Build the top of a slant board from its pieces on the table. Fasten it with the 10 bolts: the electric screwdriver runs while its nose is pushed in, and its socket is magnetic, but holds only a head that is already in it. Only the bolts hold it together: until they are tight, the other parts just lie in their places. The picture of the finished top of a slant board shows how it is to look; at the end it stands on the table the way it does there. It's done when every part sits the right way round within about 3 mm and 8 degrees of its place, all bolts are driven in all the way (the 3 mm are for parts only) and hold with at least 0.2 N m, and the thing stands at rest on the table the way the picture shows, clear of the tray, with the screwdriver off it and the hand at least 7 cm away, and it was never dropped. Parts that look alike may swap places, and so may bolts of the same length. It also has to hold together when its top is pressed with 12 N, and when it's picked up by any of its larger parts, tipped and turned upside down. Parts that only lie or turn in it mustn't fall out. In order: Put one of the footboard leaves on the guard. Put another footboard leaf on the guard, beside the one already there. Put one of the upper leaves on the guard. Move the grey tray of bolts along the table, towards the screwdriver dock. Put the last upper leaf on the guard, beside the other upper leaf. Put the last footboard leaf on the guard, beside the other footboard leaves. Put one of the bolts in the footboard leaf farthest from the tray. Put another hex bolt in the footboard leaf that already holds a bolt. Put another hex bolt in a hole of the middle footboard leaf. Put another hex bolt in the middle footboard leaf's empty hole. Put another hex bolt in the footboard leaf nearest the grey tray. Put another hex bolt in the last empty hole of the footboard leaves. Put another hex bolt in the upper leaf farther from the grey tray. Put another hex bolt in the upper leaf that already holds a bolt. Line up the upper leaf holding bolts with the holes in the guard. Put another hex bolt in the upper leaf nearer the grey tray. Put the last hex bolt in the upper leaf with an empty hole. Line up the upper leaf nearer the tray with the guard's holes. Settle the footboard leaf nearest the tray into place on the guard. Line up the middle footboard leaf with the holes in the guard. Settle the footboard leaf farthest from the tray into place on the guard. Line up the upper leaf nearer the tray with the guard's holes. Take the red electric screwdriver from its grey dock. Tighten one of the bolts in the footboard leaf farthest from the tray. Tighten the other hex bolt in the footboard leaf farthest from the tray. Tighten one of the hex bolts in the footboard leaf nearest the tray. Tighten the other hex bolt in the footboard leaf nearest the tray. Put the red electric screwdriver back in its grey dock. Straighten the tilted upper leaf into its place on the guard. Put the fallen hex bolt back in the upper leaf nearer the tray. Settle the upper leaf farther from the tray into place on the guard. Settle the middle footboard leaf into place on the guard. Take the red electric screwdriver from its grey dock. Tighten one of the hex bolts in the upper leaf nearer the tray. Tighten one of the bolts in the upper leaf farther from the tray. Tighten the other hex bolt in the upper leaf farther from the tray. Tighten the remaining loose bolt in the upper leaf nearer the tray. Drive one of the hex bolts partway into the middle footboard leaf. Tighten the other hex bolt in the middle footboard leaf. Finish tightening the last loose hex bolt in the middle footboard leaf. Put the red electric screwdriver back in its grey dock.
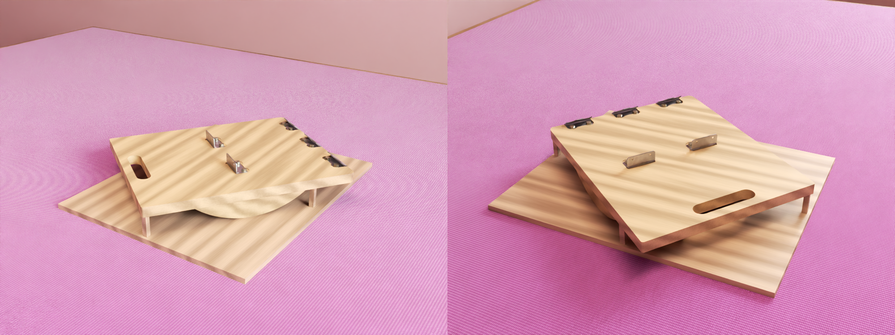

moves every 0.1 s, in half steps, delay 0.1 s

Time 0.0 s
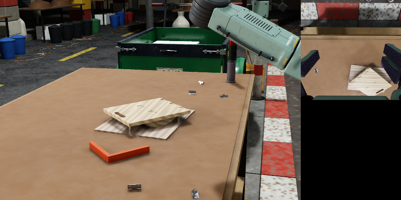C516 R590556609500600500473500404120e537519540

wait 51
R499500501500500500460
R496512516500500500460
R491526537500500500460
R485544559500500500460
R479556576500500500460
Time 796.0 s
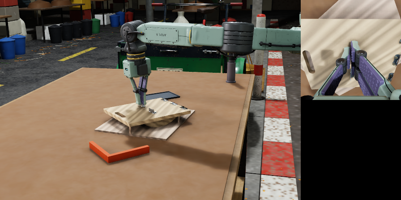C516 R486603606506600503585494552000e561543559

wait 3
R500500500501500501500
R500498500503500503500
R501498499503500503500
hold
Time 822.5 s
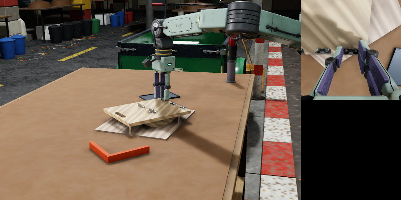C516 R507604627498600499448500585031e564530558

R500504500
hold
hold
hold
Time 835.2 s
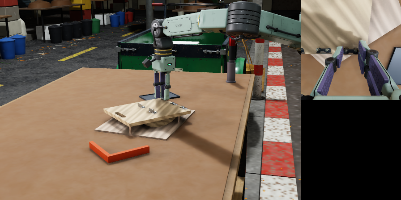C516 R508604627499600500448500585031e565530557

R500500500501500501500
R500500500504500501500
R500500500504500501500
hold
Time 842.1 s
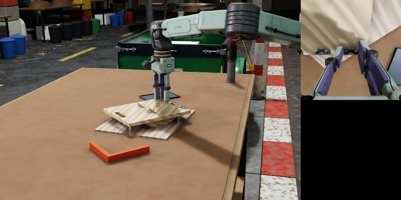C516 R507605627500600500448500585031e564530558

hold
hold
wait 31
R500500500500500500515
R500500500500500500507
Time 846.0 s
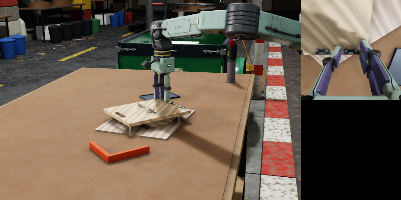C516 R507605627500600500448500585039e564530558

hold
R500496500500500500504
R499490499500500500505
R499482499
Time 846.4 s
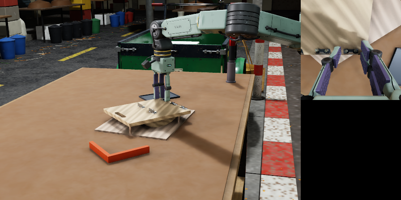C516 R507604627500600500448500586044e564530558

R500480500
R500486500
R500494500
hold
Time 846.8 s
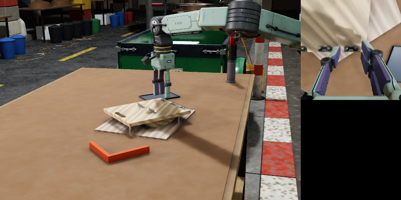C516 R507601627500600500448500585044e565529558

R500500500
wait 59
R501498499500500500465
R510488493e507498490
R524480485
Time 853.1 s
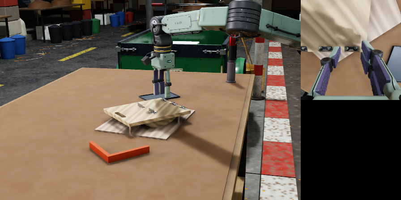C516 R508601626500600500448501585041e565528558

R550484471
R570494463
R573508463500500500500
R560520470
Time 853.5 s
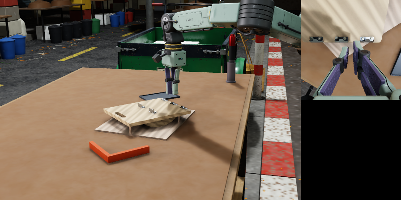C516 R519598620500600500448500586007e571526550

R537528481
R516530493
R503518500
hold
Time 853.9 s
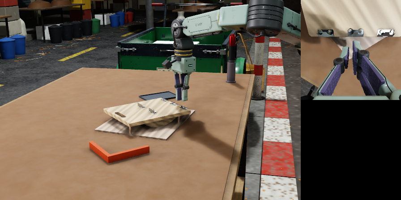C516 R526604617500600500448500586007e576526544

hold
hold
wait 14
R500506500
R500516497
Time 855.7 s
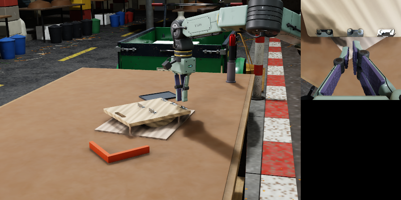C516 R525604617500600500448500586007e576526544

R499520496
R496514496
R494506497
R494502497
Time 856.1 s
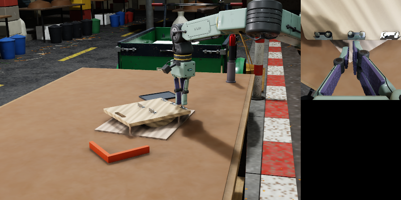C516 R525607616500600500448500586007e576528544

hold
R497500497500500500513
R499498499
R503496500
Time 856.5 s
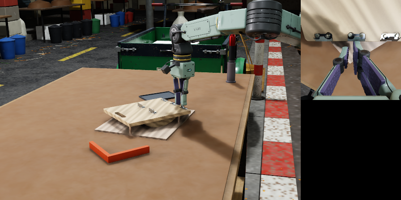C516 R525607616500600500448500586013e576528544

R504490504
R503480503500500500522
R479480495
R442488484
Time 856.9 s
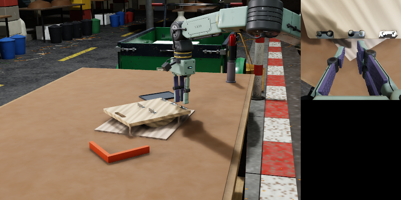C516 R525604616500600500448500586030e576527544

R439502484
R469512491
R493512498
R500506500
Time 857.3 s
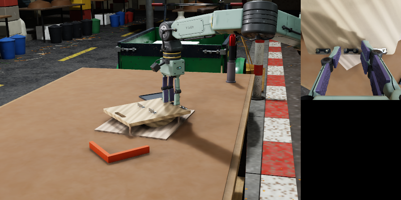C516 R516605614501600500448501586042e573529546

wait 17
R500500500500500500480
hold
hold
hold
hold
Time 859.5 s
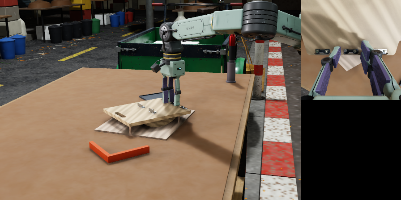C516 R516605614500600500448500586042e573529546

hold
hold
hold
hold
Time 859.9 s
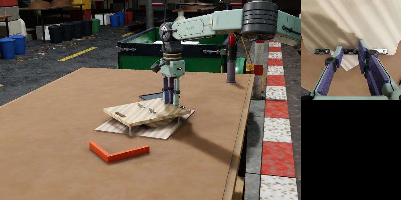C516 R516605614500600500448500586032e573529546

hold
R499498499
hold
hold
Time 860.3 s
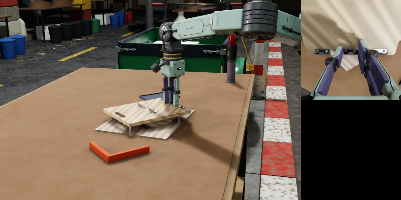C516 R516605614500600500448500586032e573529546

hold
hold
hold
hold
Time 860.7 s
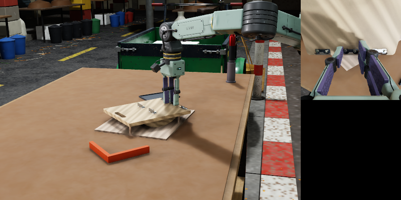C516 R516605614500600500448500586032e573529546

hold
hold
hold
R500496500
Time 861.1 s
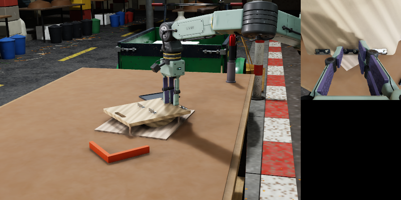C516 R516605614500600500448500586032e573529546

R500494500
R500494500
R500496500
hold
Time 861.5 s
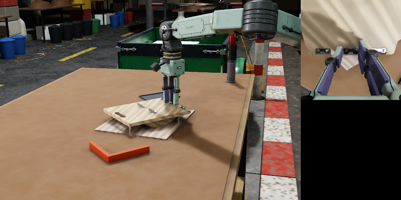C516 R516604614500600500448500586032e573528546

hold
hold
hold
hold
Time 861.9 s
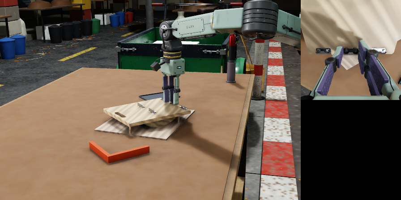C516 R516604614500600500448500586032e573528546

hold
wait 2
R500498500
R500496500
hold
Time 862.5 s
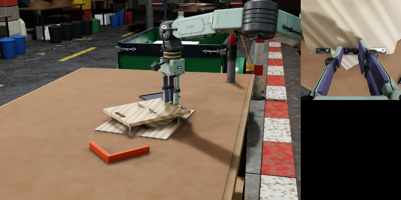C516 R516604614500600500448500586032e573528546

hold
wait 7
R500500500501500499500
hold
hold
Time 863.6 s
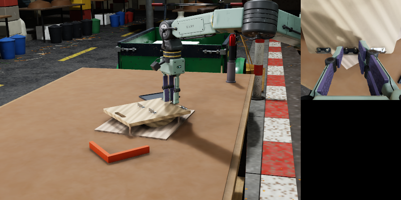C516 R516604614501600500448500586032e574528546

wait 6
R499502501
R499508501
R500512500
hold
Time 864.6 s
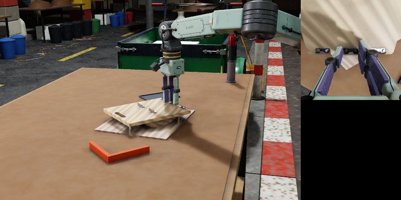C516 R515605614501600500448500586032e573529546

hold
hold
hold
hold
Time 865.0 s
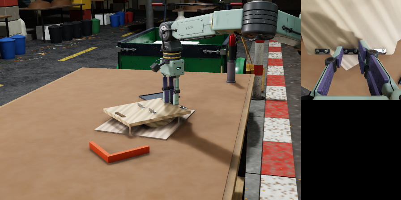C516 R515605614501600500448500586032e573529546

hold
hold
hold
hold
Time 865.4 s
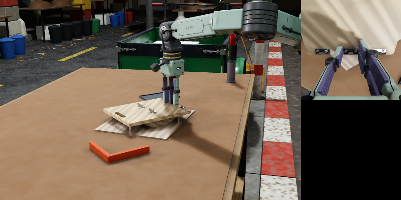C516 R515605614501600500448500586032e573529546

R501500499
R501498499
R500494500
R500494500
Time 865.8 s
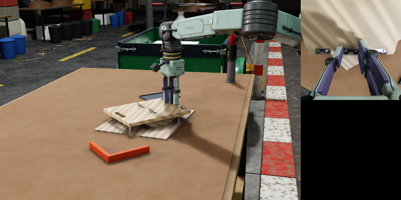C516 R516604614501600500448500586032e573529546

R500496500
hold
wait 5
R500502500
R501506501
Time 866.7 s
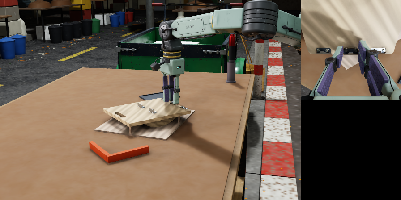C516 R516604614501600500448500586032e573528546

R501510501
hold
hold
hold
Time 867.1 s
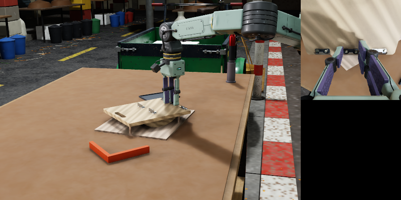C516 R516605614501600500448500586032e573529546

hold
hold
hold
hold
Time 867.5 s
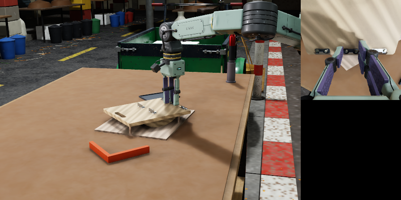C516 R516605614501600500448500586032e573529546

hold
hold
hold
hold
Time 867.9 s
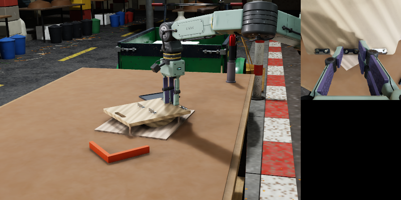C516 R516605614501600500448500586032e573529546

hold
hold
hold
hold
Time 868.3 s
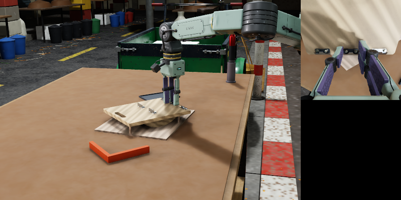C516 R516605614501600500448500586032e573529546

hold
hold
hold
hold
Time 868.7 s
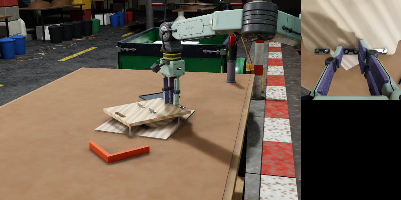C516 R516605614501600500448500586032e573529546

hold
hold
hold
hold
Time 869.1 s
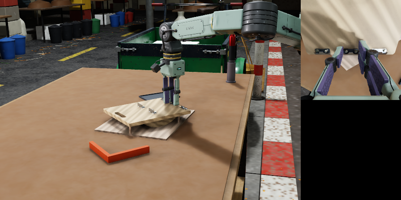C516 R516605614501600500448500586032e573529546

hold
hold
hold
hold
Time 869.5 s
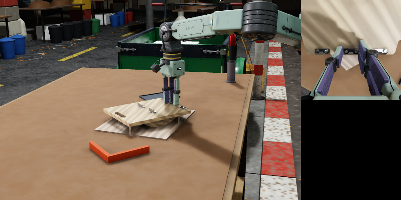C516 R516605614501600500448500586032e573529546

hold
hold
hold
hold
